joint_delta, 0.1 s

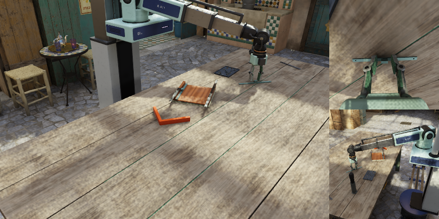R joints -21 78 135 135 0 -78 58, 716 251 26, 0 0 -100, 61 80 0, 36. Torso joints 680. Base. Camera 1288 -1081 610, -59 63 -50, 73 68 0

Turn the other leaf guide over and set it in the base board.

R500496500500500504500500
